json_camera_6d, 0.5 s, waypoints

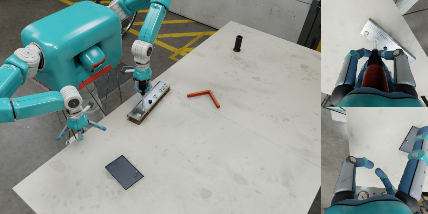R -328 118 1240, 0 71 70, 26 68 -69, 9, tips 0 -11 111, 96 0 109, 0 11 111, -92 0 112. L -82 -85 1392, -2 73 68, -78 -44 45, 22, tips 0 19 121, 18 0 122, 0 -17 121, -18 0 121. Base. Camera 1091, 0 -71 -70
{"right": {"position": [-0.328, 0.118, 1.240], "rotation": [0.967, -0.178, 0.184, 0.256, 0.679, -0.688], "gripper": 0.009, "thumb": [0.000, -0.011, 0.111], "index": [0.096, 0.000, 0.109], "middle": [0.000, 0.011, 0.111], "ring": [-0.092, 0.000, 0.112]}, "left": {"position": [-0.082, -0.085, 1.392], "rotation": [-0.629, 0.519, -0.579, -0.777, -0.443, 0.447], "gripper": 0.022, "thumb": [0.000, 0.019, 0.121], "index": [0.018, 0.000, 0.122], "middle": [0.000, -0.017, 0.121], "ring": [-0.018, 0.000, 0.121]}, "base": [0.000, 0.000, 0.000]}

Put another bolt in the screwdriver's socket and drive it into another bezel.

{"right": {"position": [-0.328, 0.118, 1.240], "rotation": [0.967, -0.178, 0.184, 0.256, 0.679, -0.688], "gripper": 0.010, "thumb": [0.000, -0.011, 0.111], "index": [0.096, 0.000, 0.109], "middle": [0.000, 0.011, 0.111], "ring": [-0.096, 0.000, 0.108]}, "left": {"position": [-0.082, -0.079, 1.397], "rotation": [-0.628, 0.519, -0.579, -0.777, -0.443, 0.447], "gripper": 0.008, "thumb": [0.000, -0.001, 0.108], "index": [-0.014, 0.005, 0.099], "middle": [-0.002, 0.012, 0.102], "ring": [0.015, 0.004, 0.096]}, "base": [0.000, 0.000, 0.000]}
